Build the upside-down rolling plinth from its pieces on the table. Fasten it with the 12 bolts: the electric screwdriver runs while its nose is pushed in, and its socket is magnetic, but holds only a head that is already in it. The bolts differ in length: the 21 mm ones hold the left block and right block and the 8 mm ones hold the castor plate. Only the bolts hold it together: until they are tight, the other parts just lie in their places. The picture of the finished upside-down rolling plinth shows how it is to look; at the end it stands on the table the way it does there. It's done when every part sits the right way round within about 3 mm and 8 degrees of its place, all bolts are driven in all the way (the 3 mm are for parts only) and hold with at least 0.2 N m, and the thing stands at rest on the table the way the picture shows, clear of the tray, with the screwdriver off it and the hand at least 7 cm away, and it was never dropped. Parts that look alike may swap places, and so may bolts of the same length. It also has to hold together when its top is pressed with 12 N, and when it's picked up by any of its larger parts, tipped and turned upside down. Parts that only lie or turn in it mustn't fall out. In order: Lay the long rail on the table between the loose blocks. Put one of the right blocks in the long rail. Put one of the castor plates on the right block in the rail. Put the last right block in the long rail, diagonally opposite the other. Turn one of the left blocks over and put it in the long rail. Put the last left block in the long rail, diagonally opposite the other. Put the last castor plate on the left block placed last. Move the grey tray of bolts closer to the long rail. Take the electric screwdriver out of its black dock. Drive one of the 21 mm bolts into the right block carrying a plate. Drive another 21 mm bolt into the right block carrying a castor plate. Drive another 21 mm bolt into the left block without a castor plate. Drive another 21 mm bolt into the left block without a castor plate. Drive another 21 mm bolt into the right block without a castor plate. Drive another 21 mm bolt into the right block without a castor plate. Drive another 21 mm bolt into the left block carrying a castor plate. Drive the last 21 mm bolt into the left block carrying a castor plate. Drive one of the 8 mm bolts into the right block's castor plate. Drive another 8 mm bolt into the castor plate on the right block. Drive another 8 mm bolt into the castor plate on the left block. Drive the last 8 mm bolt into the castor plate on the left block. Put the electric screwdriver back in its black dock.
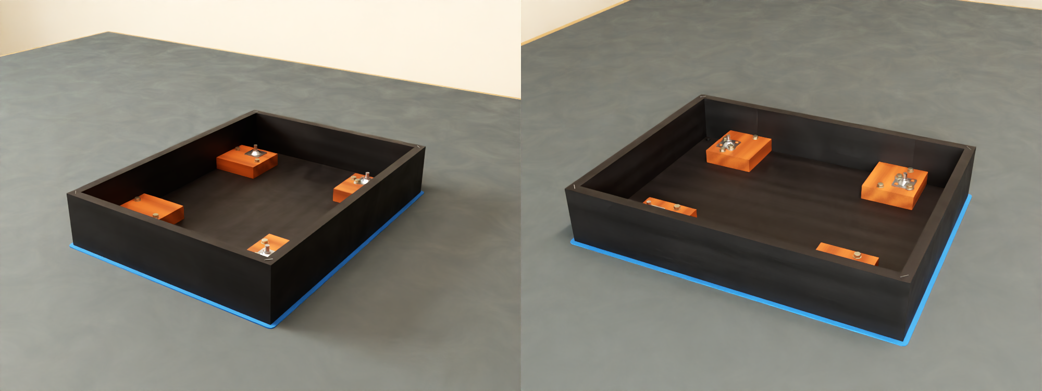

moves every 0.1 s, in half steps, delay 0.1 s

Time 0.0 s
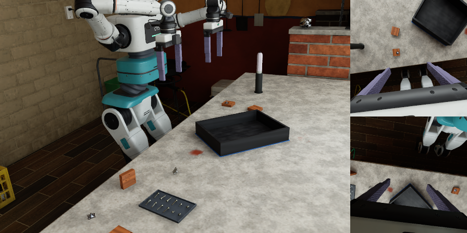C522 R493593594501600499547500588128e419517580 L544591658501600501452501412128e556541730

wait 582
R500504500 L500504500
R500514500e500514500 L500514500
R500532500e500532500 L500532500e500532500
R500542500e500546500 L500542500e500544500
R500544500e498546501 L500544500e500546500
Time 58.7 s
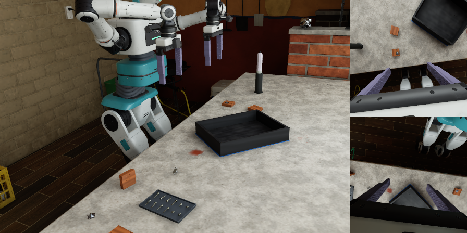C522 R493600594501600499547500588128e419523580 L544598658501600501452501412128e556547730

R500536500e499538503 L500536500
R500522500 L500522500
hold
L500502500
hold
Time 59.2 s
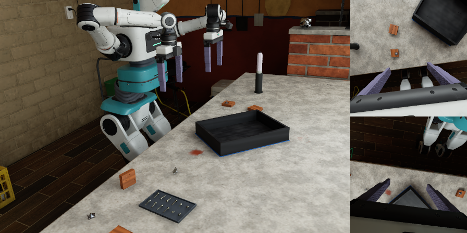C522 R493605594501600499547500588128e419528580 L544603658501600501452501412128e556553730

hold
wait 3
B500500498
R496500497 L498500496 B500500493
R488500495500502500500 L494500490500502500500 B500500486
R482500492500506500500 L490500483500506500500 B500500479
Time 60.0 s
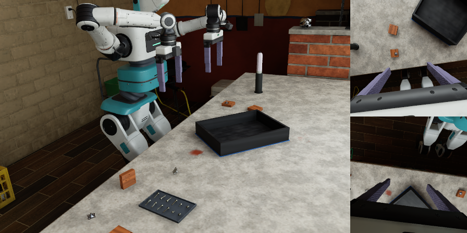C522 R490605593501600499549500587128e415529581 L543603656501600500451501413128e556553726

R478500490500506500500 L489500481500506500500 B500500473
R476500491500506500500 L490500480500506500500 B500500466
R477502493500506500500 L490500480500506500500 B500500460
R477500494500506500500 L488500482500506500500 B500500454
R476500495500506500500 L487500482499506498500 B500500448
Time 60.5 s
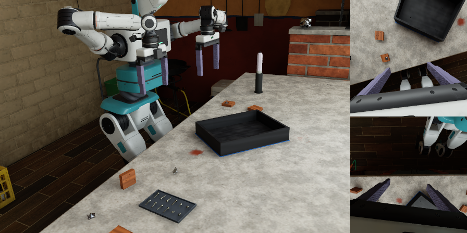C522 R470605586501600499564500577128e391532586 L533603638501600501435501424128e556553705

R478500494500506500500 L488500484499504498500 B500500443
R479500497 L487500485500504500500 B500500438
R482500501500504503500 L488500487500504500500 B500500434
R483500500500504503500 L487500490500504500500 B500500430
R484500500500504500500e486520501 L488500492500504500500 B500500427
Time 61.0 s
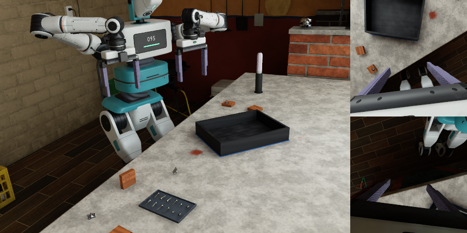C522 R435605584500600499583500555128e359536604 L510603616502600500417501445128e549552674

R486500502500504500500 L488500493500504500500 B500500424
R487500501 L490500493498504499500 B500500421
R489500503499502502500 L493498496 B500500419
R491500504 L494500499499502502500 B500500419
L494500499 B500500418
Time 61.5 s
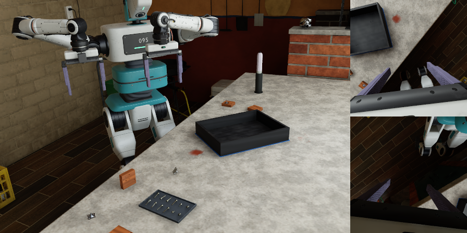C522 R396605593500600499597500525128e329540636 L478603599502600499403502475128e532553643

R499500502 B500500418
R499500502500502500500 L498500499 B500500419
R500500500 L500500500 B500500420
L502500500 B500500421
R502500496500498500500 L506500501 B500500423
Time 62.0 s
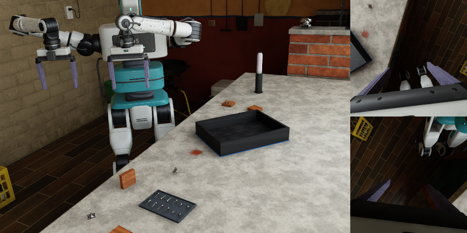C522 R364605613500600499600500493128e313540675 L443603593501600499400501507128e508553618

R506500494 L508500500500498500500 B500500427
R508498494502498500500 L508500500 B500500430
R507498491502496502500 L510500497500498500500 B500500434
R509500491500496502500 L512500496500496500500 B500500438
R510500488500496500500 L516500497500496500500 B500500443
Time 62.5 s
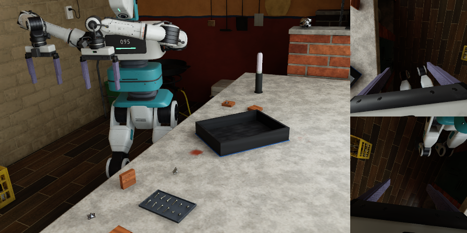C522 R343605636499600499595500469128e312537707 L415603597501600499405501532128e485553603

R509500486500496500500 L516500496500496500500 B500500448
R508500485500496500500 L515500496500496500500 B500500454
R510500484500496500500 L517500494500496500500 B500500460
R510500481500496500500 L519500493500494500500e522494496 B500500466
R511500478500494500500 L519500493500494500500 B500500472
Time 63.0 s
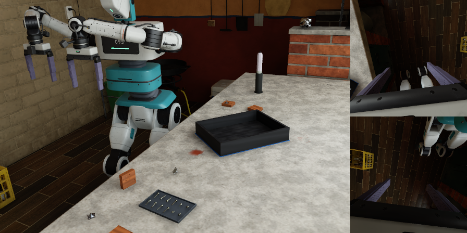C522 R335605651500600499589500455128e315533725 L400603602501600499411501546128e472553596

R510500478500494500500 L519500489498494501500 B500500478
R510500478500494500500 L520500491500494500500 B500500485
R511500477500494500500 L522500490500494500500 B500500493
R511500477498494501500 L522500490500494500500 B503500498
R510500480498496501500 L520500490 B511500500
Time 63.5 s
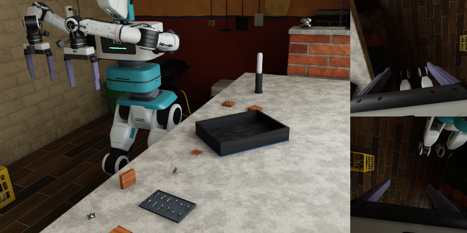C522 R334605652499600500589500455128e318529724 L399603602501600498411501546128e472553593

R506500486500496500500 L511502495502498499500 B522500500
R502502490 L505504496502498499500 B534500500
L501502497 B545500500
B553500500
B558500500
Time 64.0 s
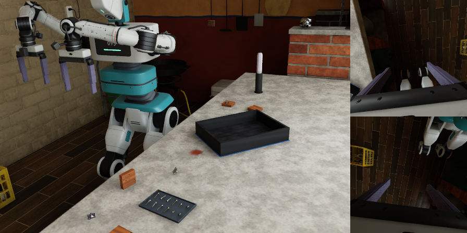C522 R328605634499600499590500457128e309528704 L394603586501600499410501544128e465553574

B561500500
B563500500
B562500500
B559500501
B554500501
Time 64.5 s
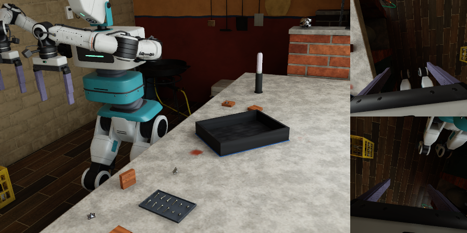C522 R313605603499600499590500457128e294528673 L379603555501600499410501544128e450553543

B546500500
B537500499
B526500500
B515500500
B505500501
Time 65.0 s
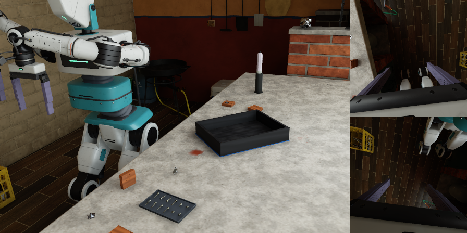C522 R303605583499600500590500457128e286528656 L369603535501600499410501544128e442553527

R504498498 L504498500498498501500 B500500505
R507498492500498500500 L510500497 B499500513
R509500482500496500500 L516500492500496500500 B501500520
R511502477500494500500 L522500490500494500500 B502500527
R513500479500494500500 L523500492500494500500 B502500534
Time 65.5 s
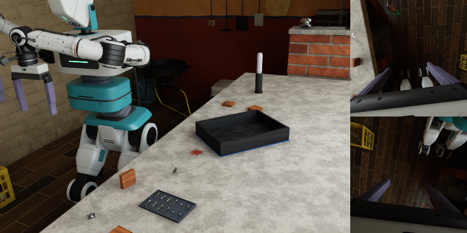C522 R307605576499600499593500463128e286527645 L377603532501600498407501537128e452553528

R513498479500494500500 L524500494500494500500 B502500541
R516500479500494500500 L524500495502494499500 B502500547
R516502480500494500500 L521500495502494499500 B502500552
R514500483498494501500 L520500496500494500500 B502500557
R513500486498494500500 L518500499500494500500 B503500563
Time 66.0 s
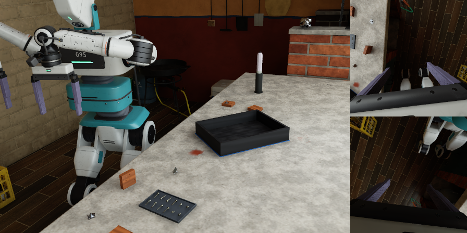C522 R325605552499600500599500486128e290525615 L402603526501600499401501514128e477554537

R516500487500496500500 L518500500500496500500 B503500568
R516500487500496500500 L518500499500496500500 B503501571
R513500491500496500500 L516500502500496500500 B503501574
R512498493 L512500503 B503500577
R508500494500498498500 L508500502500498500500 B502500579
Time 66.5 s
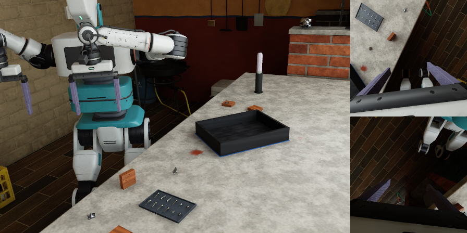C522 R355605528499600499598501518128e305523577 L437603528501600499401501483128e506555560

R506500496498498498500 L508498503500496500500 B503500581
R508500499498498500500 L508498503 B503500582
R506500499 B503500581
B503500580
B503500580
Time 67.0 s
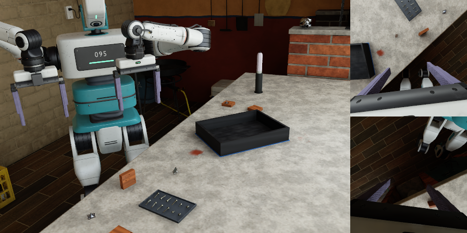C522 R393605515500600499587500549128e330523545 L471603541501600499412501452128e526555593

R498500499 B503501578
R496500500 L498500499 B503501576
R493500501500502500500 L496500495501502498500 B503500572
R488500500 L491500492 B503500568
R485500497500504500500 L490500490500504500500 B502500564
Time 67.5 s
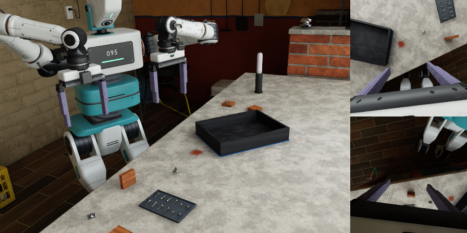C522 R429605513500600499570501571128e358523525 L495603560502600500430501429128e533554625

R484500497 L492500491 B502500560
R484500499500504500500 L491500489500504500500 B502500555
R483500494 L489500486500504500500 B502500549
R480500494500504500500 L489500485500504500500 B502500542
R479500494500506500500 L490500482500506500500e491492484 B501500536
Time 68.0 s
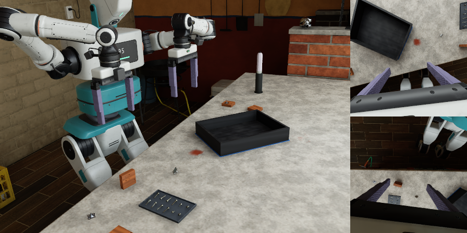C522 R450605517500600499556500583128e377524515 L507603575501600500444501417128e532554645

R478500492500506500500 L489500480500506500500 B501500529
R475500491500506500500 L488500481500506500500 B501500522
R476500491500506500500 L487500480500506500500 B501500515
R477500492500506500500 L489500478500506500500 B500500508
R475500493500506500500 L488500479500506500500
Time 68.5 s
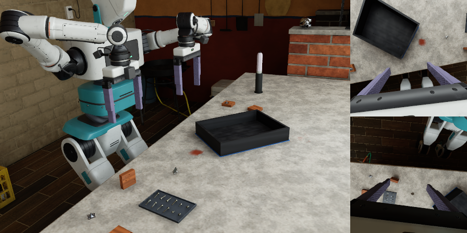C522 R454605518500600499553501585128e380527511 L510603578501600500446501416128e529553648

R477500492500506500500 L490500482500506500500
R484500494500504500500 L492500489
L497500495
L499500498
R499500498 L499500498
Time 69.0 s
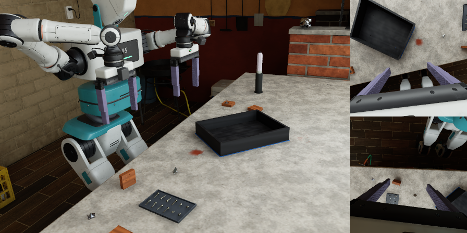C522 R450605517501600499556500583128e376528511 L508603575501600501444501417128e527553645

hold
R500500500
hold
hold
hold
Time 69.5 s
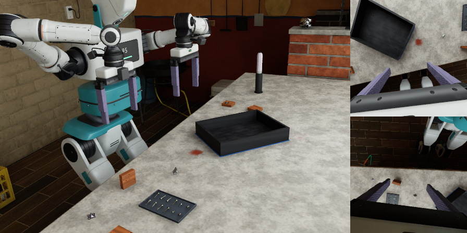C522 R450605517500600499556500583128e376528511 L508603575501600500444501417128e527553645

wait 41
B500500501
R506500501500498500500 L503500505500498500500 B503500511
R519500506500494500500 L510500518500494500500 B508500526
R535500512500492500500 L519502528500492500500 B510500535
R532500513500494500500 L517502527500492500500 B509500531
R507500503500498500500 L501498506500498500500 B505500516
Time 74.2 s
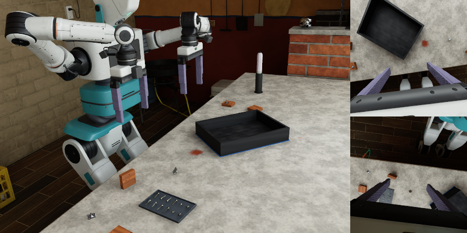C522 R467605520500600499546500589128e395526507 L517603585501600501454501411128e530554658

R479500491500504500500 L487498482500506500500
R466500485500508500500 L483500470500510500500
R474500487499506498500 L489500476
R488500495500504500500 L496500489500502500500
L501500497
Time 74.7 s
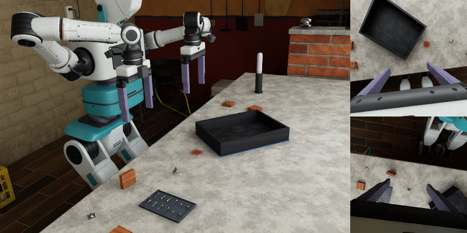C522 R464605519501600499548501588128e390528506 L516603582501600500452501412128e529554654

R499500498
L499500498
L499500498
hold
hold
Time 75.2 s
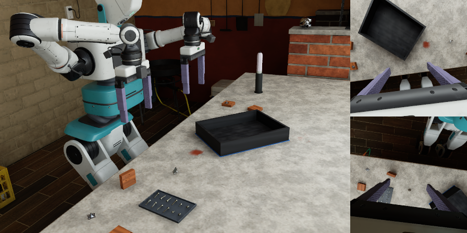C522 R464605518500600499548500588128e390528506 L516603582501600500452501412128e529554654

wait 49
L501500497
L502502495497504499500
L503506489495506498500
L508508482494510497500
L511510475491514496500e501500502
L513512470487516493500
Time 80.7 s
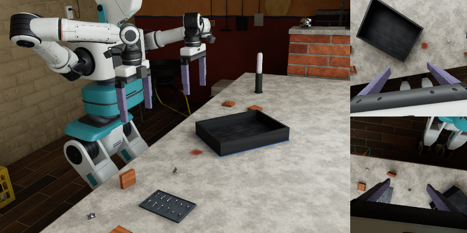C522 R464605518500600499548501588128e390528506 L517605578503600496447498416128e529554654

L515512466484520493500
L517514461483524491500e501504506
L520514454481528487500
L522510449480532484500e504506507
L524510445476536482500
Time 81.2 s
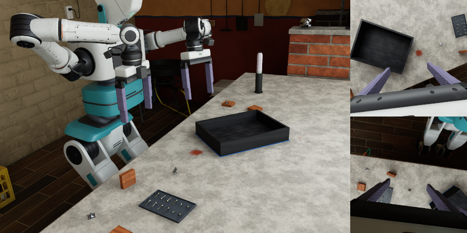C522 R464605518500600499548500588128e390528506 L522608567509597479428492431128e530556654

L524510441476540477500e503508510
L523506439476544474500
L521500435474546471500e504508507
L518496435474550466500
L514494435473554460500e503510510
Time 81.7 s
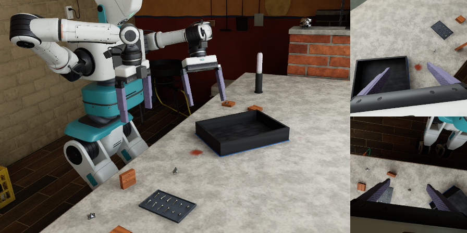C522 R464605518500600499548501588128e390528506 L528609550517586453405501468128e531559656

L508492433473558456500
L500484436474560450500e504510511
L490480441474562446500
L477476447471564441500e505512513
L465478453469566437500
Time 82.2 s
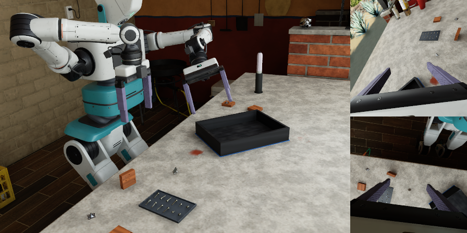C522 R464605518500600499548501588128e390528506 L527605533516563424412545518128e532562658

L451476461470568434500
L447470470466566432500
L449460478460558438500
L463450487459548447500
L477442497458542457500
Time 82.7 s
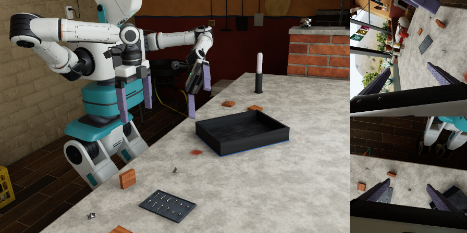C522 R464605518500600499548500588128e390528506 L514597524492530405474592531128e533565662

L482436508456538458500
L478440522454536459500e504510519
L473446534453536458500
L473452545452536456500e502504515
L469464559453536458500e502504515
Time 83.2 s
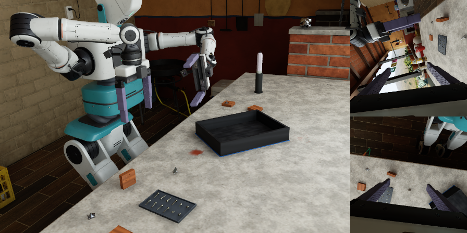C522 R464605518500600499548500588128e390528506 L507581530463498407521597490128e533567667

L467468572451534459500e502504515
L458480581452538451500
L448504582460540442500
L447530569474538437500e500488504
L457548559484534435500e500486500
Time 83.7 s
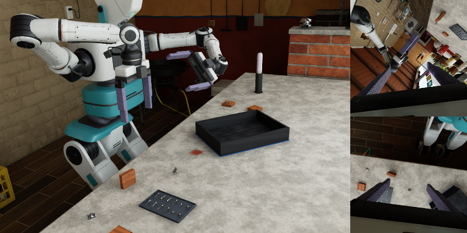C522 R464605518500600499548500588128e390528506 L496579551429491430549565442128e534566671

L474562556490532437500e500484500
Re498504501 L489568554494532437500e497486499
L505572554498530439500
L521576553502528442500e498484501
L536572551503526443500e498488501
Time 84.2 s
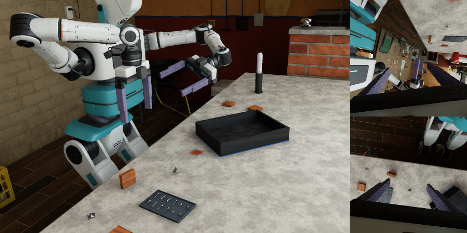C522 R464605518500600499548500588128e390528506 L493597566418533453556527422128e533562671

L551570549505524444500e498488501
L561564546509522447500e498486501
L568556547510518448500e498484501
L574550546511516450500
L579540543511514455500e498488501
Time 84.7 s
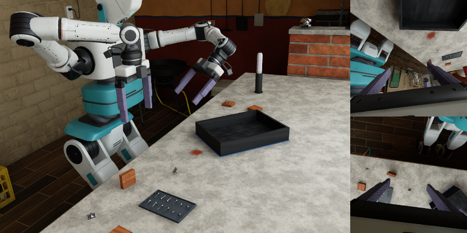C522 R464605518500600499548500588128e390528506 L509614580438573472547505412128e533558672

L580530540513514458500e499494498
L580524540514510460500
L579516538513508463500e498490501
L575508536513506465500
L572504533512504468500e498494501
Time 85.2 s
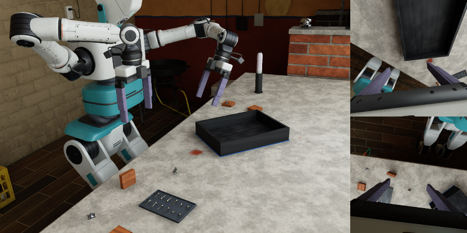C522 R464605518500600499548500588128e390528506 L532621591468594487538500408128e533556673

L565498530512504473500
L557496528511504475500e499496498
L550494524511502478500
L544494521508500482500
L537494516507500484500e500498500
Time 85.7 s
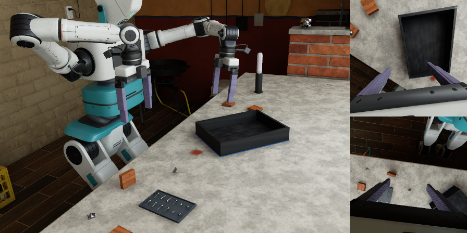C522 R464605518500600499548500588128e390528506 L548620599491600497536501407128e532554673

L528494514507500487500
L519496510504500491500
L512496505502500495500
hold
L501500502
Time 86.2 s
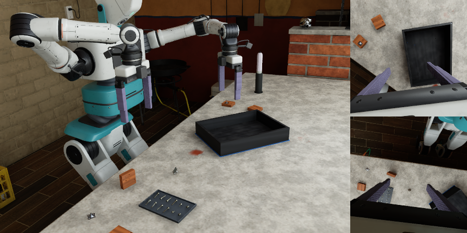C522 R464605518500600499548501588128e390528506 L554618601500600501536501407128e532554673

hold
hold
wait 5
L500502500500502500480
L498510501
L497520499502500499460
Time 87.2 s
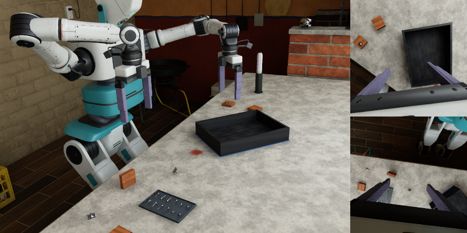C522 R464605518500600499548500588128e390528506 L554619602500600501535501406128e532554673

L499534498502500499460
L500546496500500500460
L501552497
L499550498
L500538500500500500460
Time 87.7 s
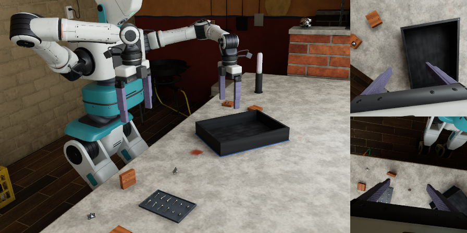C522 R464605518500600499548500588128e390528506 L554631601500600502535501406097e533560673

L501526502500500500460
L501514502500500500464
hold
hold
hold
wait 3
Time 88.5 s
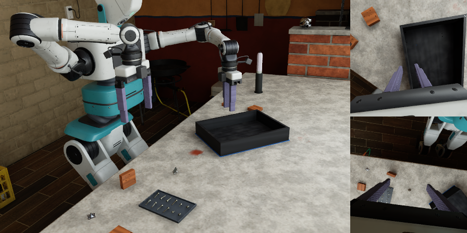C522 R464605518500600499548500588128e390528506 L554635601500600502535502406042e533561673

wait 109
L500504500
L500512500
L497524502
L493536504
L493546504
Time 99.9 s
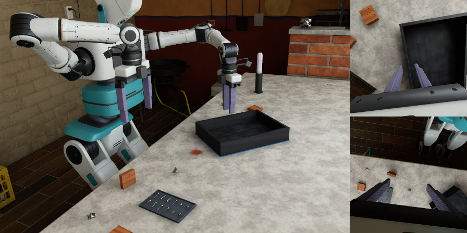C522 R464605518500600499548500588128e390528506 L553640602500600502535502406042e534564673

L496552500
L499548498
L500540500
L500528500
L500516500
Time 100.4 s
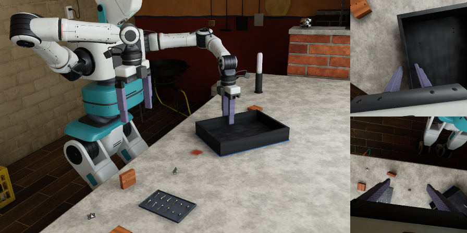C522 R464605518500600499548500588128e390528506 L553652602500600502535502406042e534569672

L500508500
hold
hold
L500500500499500498460
L500500500499500498460
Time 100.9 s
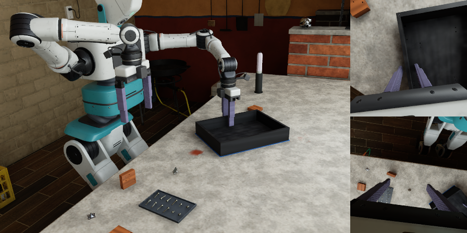C522 R464605518500600499548500588128e390528506 L553653602501600502535501406042e534570672

L500498500500500500460
hold
L500500500
L500500500500500500474
L501500497
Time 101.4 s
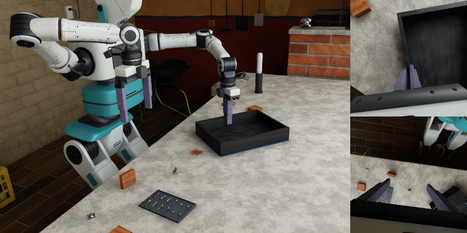C522 R464605519500600499548501588128e390528506 L553652602501600502535501406009e534570673

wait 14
L501498497
L501494497
L501488497
L499480498
L495474498500498500500
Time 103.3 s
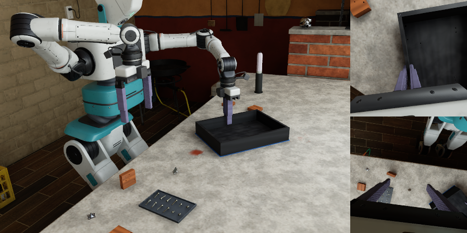C522 R464605518500600499548501588128e390528506 L553651602501600502535502407009e534569673

L484472495500496500500
L473476492494492497500
L461482492492488498500
L450488494493486499500
L442492491496484500500
